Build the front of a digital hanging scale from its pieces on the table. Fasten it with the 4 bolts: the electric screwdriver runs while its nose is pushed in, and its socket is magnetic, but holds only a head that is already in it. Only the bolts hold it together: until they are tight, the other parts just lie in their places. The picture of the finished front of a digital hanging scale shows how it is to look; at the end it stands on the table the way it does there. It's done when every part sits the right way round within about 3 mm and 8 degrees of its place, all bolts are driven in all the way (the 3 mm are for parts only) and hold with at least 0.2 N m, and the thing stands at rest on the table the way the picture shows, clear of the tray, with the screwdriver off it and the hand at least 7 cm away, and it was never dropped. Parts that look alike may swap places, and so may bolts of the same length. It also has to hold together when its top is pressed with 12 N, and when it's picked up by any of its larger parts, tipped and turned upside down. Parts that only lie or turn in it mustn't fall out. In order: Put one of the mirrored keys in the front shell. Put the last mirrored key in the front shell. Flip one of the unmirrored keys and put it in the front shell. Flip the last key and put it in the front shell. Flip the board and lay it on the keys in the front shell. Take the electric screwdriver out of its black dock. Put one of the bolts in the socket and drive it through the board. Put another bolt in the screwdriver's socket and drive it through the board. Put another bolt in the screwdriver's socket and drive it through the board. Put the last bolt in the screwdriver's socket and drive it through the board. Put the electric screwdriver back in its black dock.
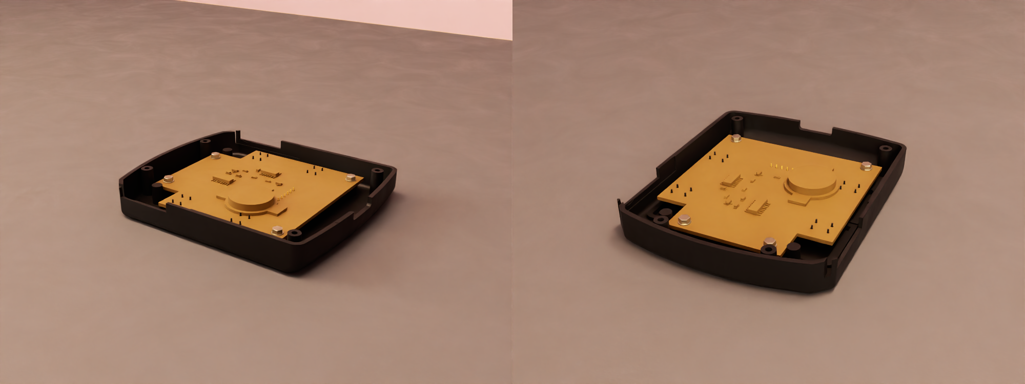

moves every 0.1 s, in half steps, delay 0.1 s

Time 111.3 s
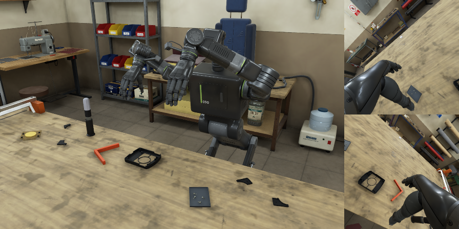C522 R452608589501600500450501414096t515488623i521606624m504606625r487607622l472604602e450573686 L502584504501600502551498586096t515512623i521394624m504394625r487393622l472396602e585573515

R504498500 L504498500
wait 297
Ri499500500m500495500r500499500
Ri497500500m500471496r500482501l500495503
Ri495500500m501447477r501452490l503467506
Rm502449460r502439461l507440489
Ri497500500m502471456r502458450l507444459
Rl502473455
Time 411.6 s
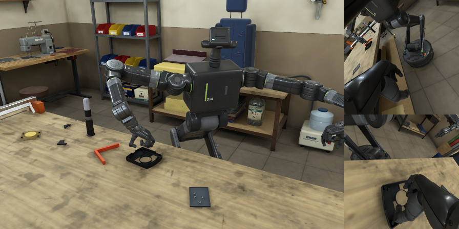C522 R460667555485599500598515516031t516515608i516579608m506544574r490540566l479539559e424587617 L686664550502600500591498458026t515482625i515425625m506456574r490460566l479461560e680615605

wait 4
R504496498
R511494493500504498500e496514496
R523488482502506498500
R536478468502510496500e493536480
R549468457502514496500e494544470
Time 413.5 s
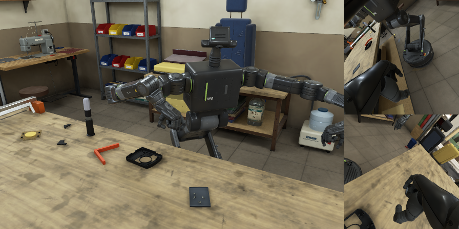C522 R498628527493600505595508471031t516515608i516579608m506544574r490540566l479539559e429608586 L686664550502600500591498458026t515482625i515425625m506456574r490460566l479461560e679614605

R557400490494528494500
R546416497494524494500
R536434500496518494500
R522458503498510496500
R510478503498504496500
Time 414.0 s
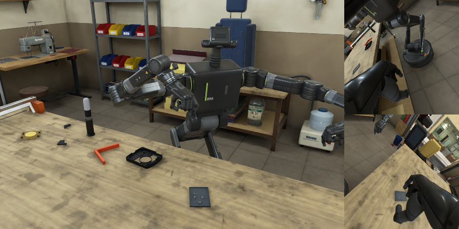C522 R510608525499600502588502452031t516515608i516579608m506544574r490540566l479539559e437605572 L686664550502600499591498458026t515482625i515425625m506456574r490460566l479461560e680614605

R502492502500502498500
hold
hold
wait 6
B500500499
B499498493
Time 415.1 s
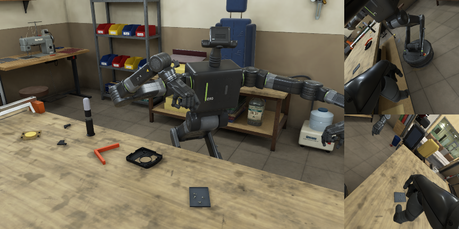C522 R510606525500600502587501451031t516515608i516579608m506544574r490540566l479539559e438605571 L686664550502600500591498458026t515482625i515425625m506456574r490460566l479461560e680614605

B498494484
B496490472
B495487462
B494484452
B492481443
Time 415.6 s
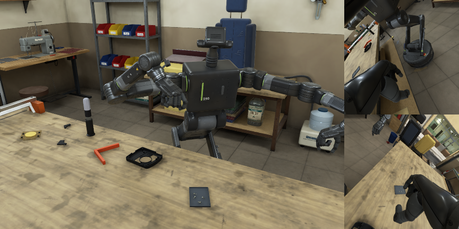C522 R498606529500600502584501445031t516515608i516579608m506544574r490540566l479539559e429604580 L675664541501600499587498451026t515482625i515425625m506456574r490460566l479461560e673614597

B491478435
B490476429
B489474422
B488473419
B488472417
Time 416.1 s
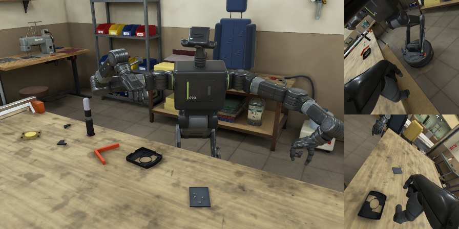C522 R455606550500600502566501425031t516515608i516579608m506544574r490540566l479539559e404604613 L629664516501600499572498430026t515482625i515425625m506456574r490460566l479461560e645614573

B487472415
B487472415
B488472416
B489473419
B489475425
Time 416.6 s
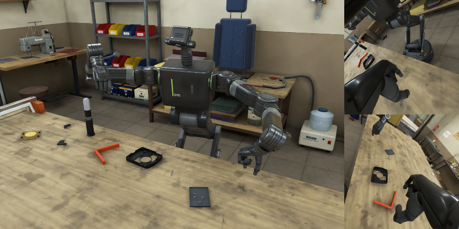C522 R415606587501600502541501409031t516515608i516579608m506544574r490540566l479539559e385604663 L571664503501600499548498412026t515482625i515425625m506456574r490460566l479461560e603614553

B490477431
B491479438
B492482446
B494485453
B495488464
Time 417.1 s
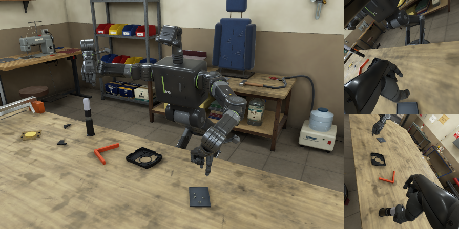C522 R393606622501600501520501402031t516515608i516579608m506544574r490540566l479539559e381605704 L526664505501600498527498404026t515482625i515425625m506456574r490460566l479461560e567614546

B497491475
B498495486
B500498493
B502497491
B504494481
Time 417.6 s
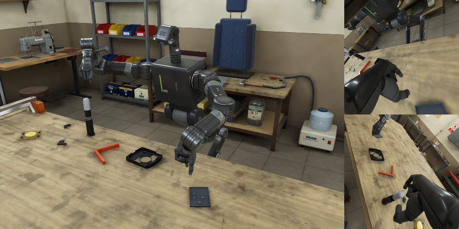C522 R388606633501600501513501401031t516515608i516579608m506544574r490540566l479539559e382605719 L513664507501600498520498402026t515482625i515425625m506456574r490460566l479461560e554614546

B507490469
B509486458
B511482448
B512479439
B514476431
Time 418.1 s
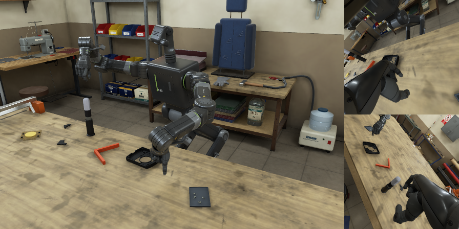C522 R378606648501600501502501400031t516515608i516579608m506544574r490540566l479539559e382605735 L487664509500600499509498400026t515482625i515425625m506456574r490460566l479461560e532614542

B514475426
B515473421
B516472416
B516472416
B516472416
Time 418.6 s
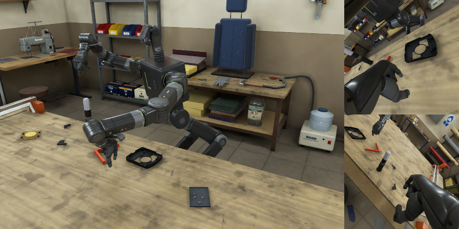C522 R361606693502600501472501404031t516515608i516579608m506544574r490540566l479539559e388604771 L424664528500600498479498402026t515482625i515425625m506456574r490460566l479461560e482614545

B516472418
B516473421
B515474425
B513477432
B512480439
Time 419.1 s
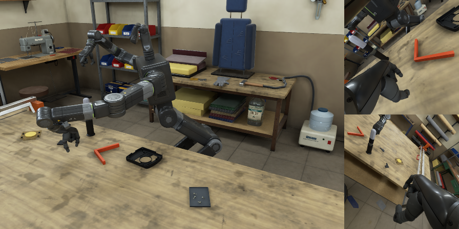C522 R357606739502600500446501416031t516515608i516579608m506544574r490540566l479539559e405604806 L371664562500600498452498412026t515482625i515425625m506456574r490460566l479461560e432614563

B510483448
B509486458
B506489469
B504493480
hold
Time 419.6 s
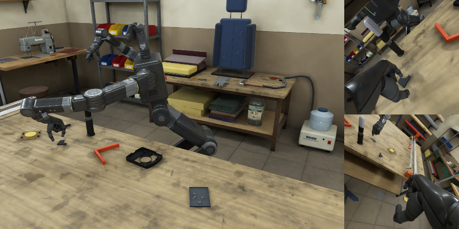C522 R360606764502600500434501425031t516515608i516579608m506544574r490540566l479539559e421604824 L347664587499600498439498421026t515482625i515425625m506456574r490460566l479461560e404614580

hold
hold
hold
hold
L502498502
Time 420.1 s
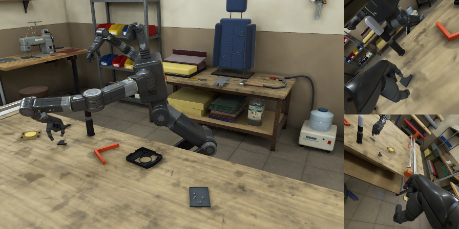C522 R361606764502600500433501426031t516515608i516579608m506544574r490540566l479539559e422604825 L346664588499600499439498421026t515482625i515425625m506456574r490460566l479461560e402614582

hold
hold
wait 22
L498498506
L493498514500502500500
L484498523500504500500
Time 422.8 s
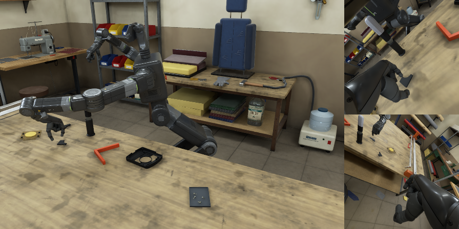C522 R361606765502600500433501426031t516515608i516579608m506544574r490540566l479539559e422605825 L346664588499600498439498421026t515482625i515425625m506456574r490460566l479461560e402614582

L476498532500506500500
L471498538500508500500
L471498542500508500500
L475498536500508502500
L482498529
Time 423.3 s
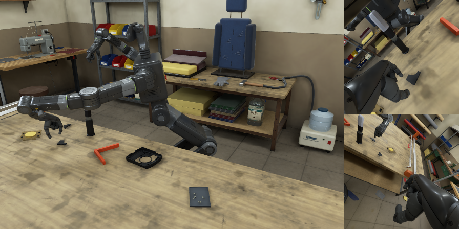C522 R361606765502600500433501426031t516515608i516579608m506544574r490540566l479539559e422605825 L341664595499600499435499424026t515482625i515425625m506456574r490460566l479461560e395614589

L491498515
L498498506498502500500
hold
L502498500500500500500
hold
